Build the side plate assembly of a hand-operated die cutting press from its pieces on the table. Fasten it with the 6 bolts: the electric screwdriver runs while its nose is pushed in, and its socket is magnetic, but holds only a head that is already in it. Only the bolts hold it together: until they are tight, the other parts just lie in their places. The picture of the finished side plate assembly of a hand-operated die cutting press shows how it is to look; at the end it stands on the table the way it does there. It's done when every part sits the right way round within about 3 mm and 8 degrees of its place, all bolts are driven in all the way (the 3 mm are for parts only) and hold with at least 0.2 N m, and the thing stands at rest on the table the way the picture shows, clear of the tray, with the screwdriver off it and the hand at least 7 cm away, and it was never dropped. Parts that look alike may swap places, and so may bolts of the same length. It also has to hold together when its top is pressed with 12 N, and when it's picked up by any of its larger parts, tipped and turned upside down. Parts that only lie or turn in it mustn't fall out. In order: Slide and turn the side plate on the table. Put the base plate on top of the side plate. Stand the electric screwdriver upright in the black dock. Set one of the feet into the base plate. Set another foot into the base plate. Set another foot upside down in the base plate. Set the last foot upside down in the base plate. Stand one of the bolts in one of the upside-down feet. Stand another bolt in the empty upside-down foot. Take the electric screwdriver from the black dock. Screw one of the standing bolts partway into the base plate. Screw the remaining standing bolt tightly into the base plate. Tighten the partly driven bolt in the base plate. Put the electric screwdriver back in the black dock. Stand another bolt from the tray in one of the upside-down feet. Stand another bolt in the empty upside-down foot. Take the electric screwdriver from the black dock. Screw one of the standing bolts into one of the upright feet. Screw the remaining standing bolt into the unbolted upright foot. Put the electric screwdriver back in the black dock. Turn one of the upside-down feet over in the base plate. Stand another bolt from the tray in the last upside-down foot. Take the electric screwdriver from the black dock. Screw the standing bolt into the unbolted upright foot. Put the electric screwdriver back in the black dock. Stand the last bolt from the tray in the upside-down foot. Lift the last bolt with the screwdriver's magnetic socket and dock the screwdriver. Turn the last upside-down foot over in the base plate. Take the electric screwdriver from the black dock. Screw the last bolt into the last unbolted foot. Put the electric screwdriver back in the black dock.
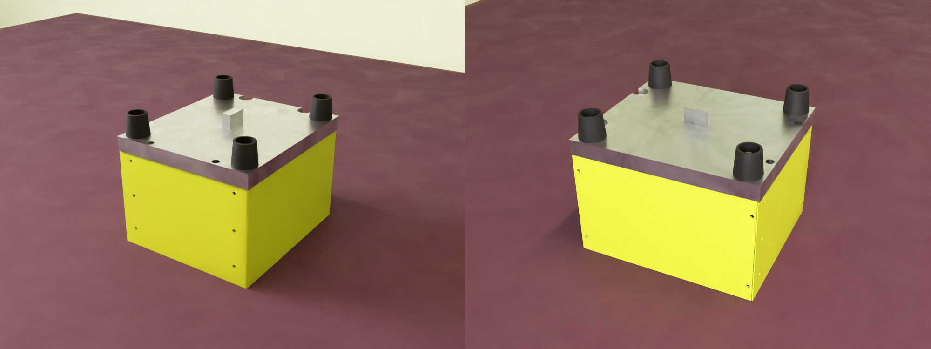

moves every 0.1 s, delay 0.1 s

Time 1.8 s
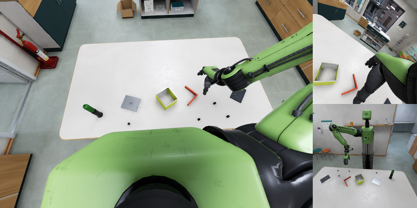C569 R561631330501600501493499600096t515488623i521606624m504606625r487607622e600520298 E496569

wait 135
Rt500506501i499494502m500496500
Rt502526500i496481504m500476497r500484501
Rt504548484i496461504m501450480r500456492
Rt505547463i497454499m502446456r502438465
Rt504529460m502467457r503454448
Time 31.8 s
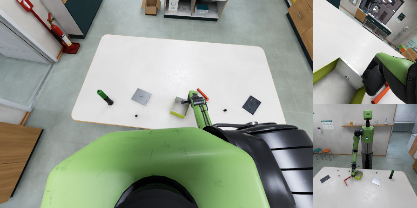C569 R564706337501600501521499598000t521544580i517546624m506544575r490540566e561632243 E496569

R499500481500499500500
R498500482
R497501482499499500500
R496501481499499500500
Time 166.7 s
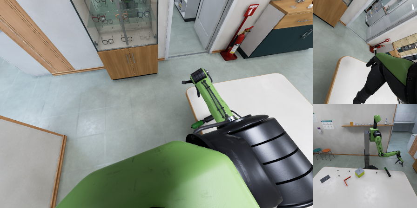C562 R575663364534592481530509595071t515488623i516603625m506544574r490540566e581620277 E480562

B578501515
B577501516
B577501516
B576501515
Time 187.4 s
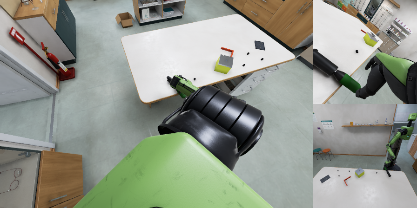C562 R556687380511599502582489556046t515505625i515589626m506544574r490540566e568615305 E455562

R499508500498501501500
R499515499497501501500
R500519499497500502500
R500520499497500502500
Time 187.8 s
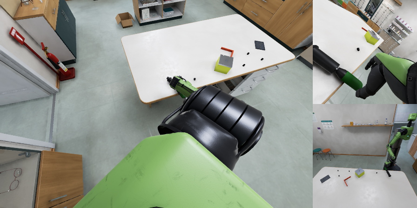C562 R556691380510600499583492556046t515505625i515589626m506544574r490540566e565617305 E455562

R500519500497501502500
R500516501497500502500
R500514501
R501512501499500502500
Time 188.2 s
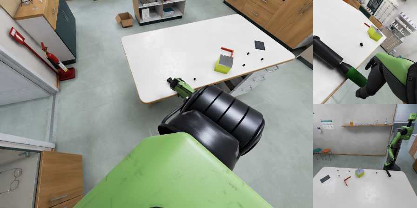C562 R556699380507600495583497556046t515505625i515589626m506544574r490540566e560619306 E455562

R500510501
R500507500500500501500
R500505499500500501500
R500503500
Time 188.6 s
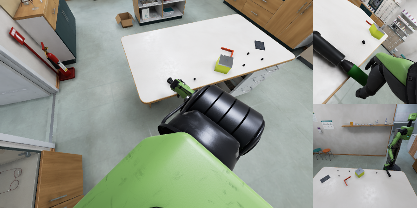C562 R556703380505600494583499556046t515505625i515589626m506544574r490540566e557620307 E455562

hold
R500500500
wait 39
Rt500503500i500497500
Rt500504500
Ri500496500
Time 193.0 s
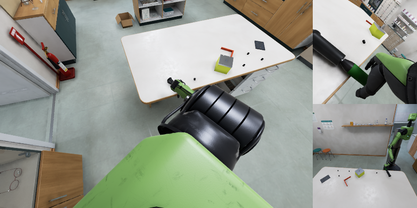C562 R556704380505600494583500556044t515506625i515587626m506544574r490540566e557620307 E455562

Rt500503500i500496500
Rt500503500i500496500
Ri500496500
Rt500503500i500496500
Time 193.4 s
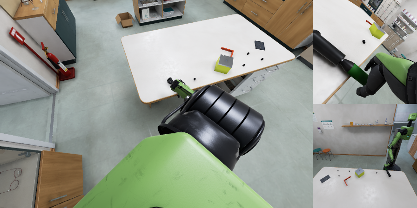C562 R556704380505600494583500556038t515510625i515582626m506544574r490540566e557620307 E455562

Rt500503500i500495500
Rt500503500i500495500
Rt500503500i500495500
Rt500504500i500494500
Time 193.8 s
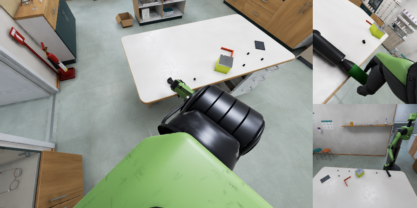C562 R556704380505600494583500556032t515513625i515577626m506544574r490540566e557620307 E455562

Rt500504500i500494500
Rt500504500i500494500
Rt500505500i500499500
Rt500505500
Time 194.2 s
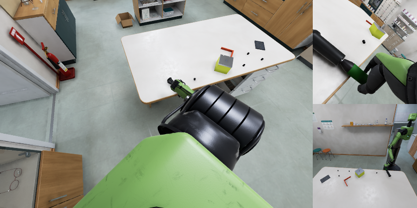C562 R556704380505600494583500556024t515518625i515571626m506543574r490540566e557620307 E455562

Rt500505500
Rt500505500
Rt500505500
Rt500506500
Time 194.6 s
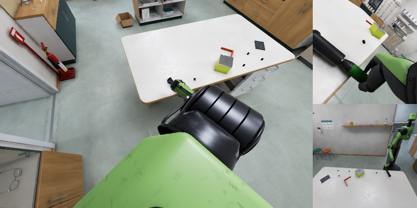C562 R556704380505600494583500556019t515524625i515573626m506543574r490540566e557620307 E455562

Rt500507498i500490498m500500499r500500499
Rt501515496i502482496m500500497r500500497
Rt502521493i503475493
Ri503477493m500500497r500500497
Rt502522493i503477493m500500497r500500497
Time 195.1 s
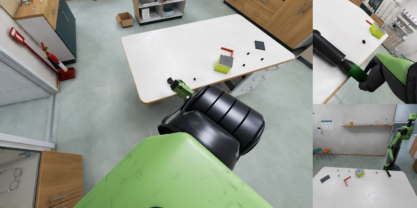C562 R556704380505600494583500556017t515525624i515571626m506544572r490540564e557620307 E455562

Rm500500497
Rm500500497r500500497
Rm500500497
Rm500500497r500501497
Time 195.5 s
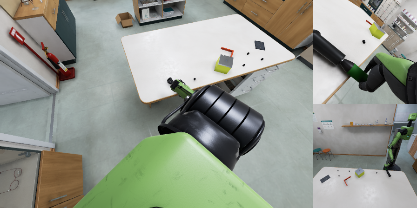C562 R556704380505600494583500556017t515525624i515570625m506544568r490540560e557620307 E455562

Rm500500497
Rm500500497r500501498
Rm500501498r500501498
hold
